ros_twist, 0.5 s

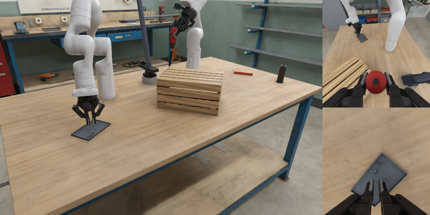R 383 -537 59, 0 0 -100, -37 -93 0, 11. L 236 15 349, -7 -70 -71, -99 11 -1, 37. Camera 1245 -786 534, -73 52 -44, 58 82 0

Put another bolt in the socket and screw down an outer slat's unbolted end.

right_twist: {linear: {x: 0.000, y: 0.000, z: 0.000}, angular: {x: 0.00, y: 0.00, z: 0.00}}
right_gripper: {position: 0.011}
left_twist: {linear: {x: -0.003, y: -0.052, z: 0.003}, angular: {x: 0.27, y: -0.02, z: 0.00}}
left_gripper: {position: 0.027}
